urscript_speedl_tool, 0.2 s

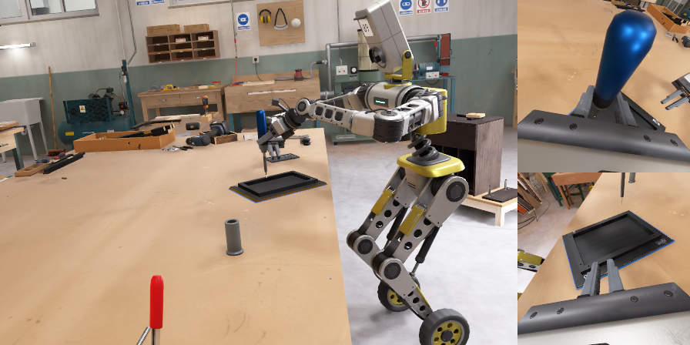R 34 436 1866, 12 50 -86, -98 -8 -18, 14. L -10 314 1607, -75 53 39, 47 0 88, 34. Base. Camera 521, -2 26 97, 100 8 0

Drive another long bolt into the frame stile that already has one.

speedl(in_tool([-0.137, -0.049, -0.181, 0.11, -0.89, -0.16]), a=5) # right
rq_move(223) # right
speedl(in_tool([-0.056, -0.128, 0.040, -0.33, 0.00, 0.17]), a=5) # left
rq_move(198) # left
set_base([0.000, 0.000, 0.00])
